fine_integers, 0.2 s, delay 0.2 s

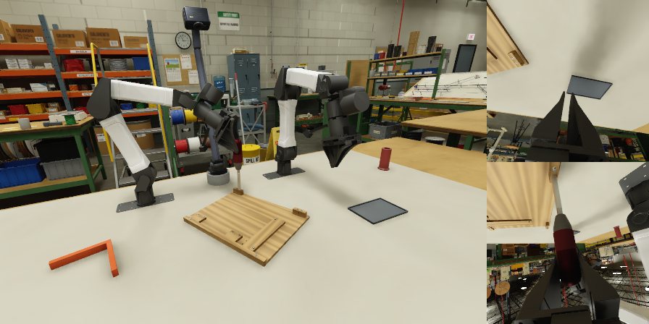R 174 33 947, 52 65 -56, -78 63 1, 35. L 363 299 902, 31 0 -95, 0 100 0, 11. Camera 891 -222 1161, -88 34 -33, 38 93 -5
17428,3302,94672,-9520,19978,5134,3486,36333,29877,90159,-16,28308,-2,1145

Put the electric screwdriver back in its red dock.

19341,2864,94576,-9352,20945,6070,2486,36328,29862,90156,2,28310,-6,1146
